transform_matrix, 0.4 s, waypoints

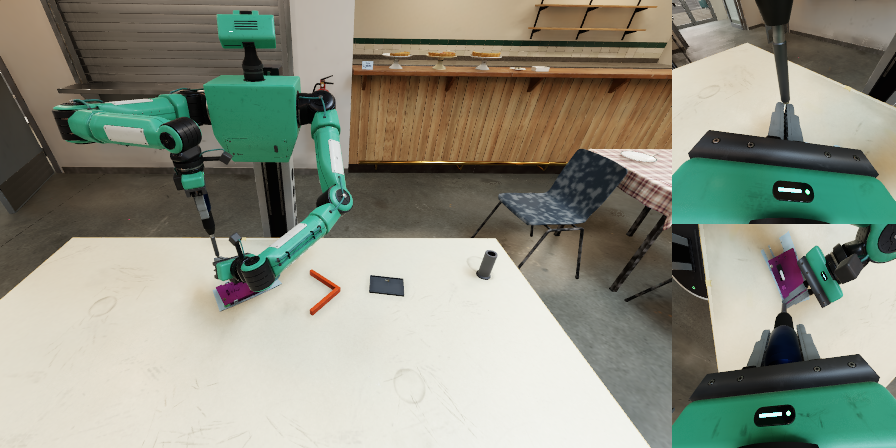R 585 -52 1064, -1 3 -100, 93 38 1, 37. L 595 -41 890, -60 -73 -33, -70 67 -25, 3. Base. Camera 1297 309 1510, -83 0 -56, -1 100 1
right matrix: -0.375 0.927 -0.008 0.585 0.926 0.375 0.034 -0.052 0.034 0.006 -0.999 1.064; gripper: 0.037
left matrix: -0.401 -0.696 -0.596 0.595 -0.079 0.674 -0.734 -0.041 0.913 -0.247 -0.326 0.890; gripper: 0.003
base: 0.000 0.000 0.000

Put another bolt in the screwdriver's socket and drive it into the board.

right matrix: -0.375 0.927 -0.013 0.585 0.926 0.375 0.034 -0.052 0.037 0.001 -0.999 1.064; gripper: 0.000
left matrix: -0.408 -0.694 -0.593 0.596 -0.072 0.672 -0.737 -0.044 0.910 -0.258 -0.324 0.891; gripper: 0.000
